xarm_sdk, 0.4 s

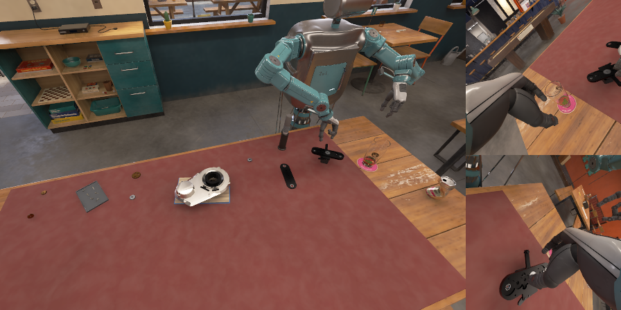R 434 -143 126, 25 -8 -97, -7 99 -10, 36, tips 15 12 124, 15 82 125, 6 44 74. L 467 117 257, -6 -11 -99, -96 27 3, 25, tips 16 -19 127, 16 -73 126, 6 -43 70. Base. Camera 1108 -850 850, -67 20 -71, 28 96 1
right.set_servo_cartesian([434.2, -142.5, 126.0, -174.2, 14.1, -174.4])
right.set_gripper_position(321)
right.move_thumb(14.7, 11.6, 124.2)
right.move_index(15.0, 81.9, 125.1)
right.move_middle(6.1, 43.7, 73.9)
left.set_servo_cartesian([467.0, 116.9, 257.4, 178.5, -6.8, -105.6])
left.set_gripper_position(219)
left.move_thumb(15.7, -18.5, 126.6)
left.move_index(16.4, -72.9, 126.2)
left.move_middle(6.2, -43.5, 70.0)
base.move(0.0, 0.0, 0.0)

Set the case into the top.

right.set_servo_cartesian([439.2, -157.5, 127.4, -175.0, 8.4, -157.1])
right.set_gripper_position(364)
right.move_thumb(14.7, 8.6, 124.3)
right.move_index(15.0, 85.0, 125.1)
right.move_middle(6.1, 43.5, 74.0)
left.set_servo_cartesian([484.9, 42.6, 208.4, 179.2, -9.8, -112.3])
left.set_gripper_position(307)
left.move_thumb(15.3, -6.8, 124.1)
left.move_index(15.1, -86.2, 124.8)
left.move_middle(6.3, -43.5, 74.6)
base.move(0.0, 0.1, 0.0)
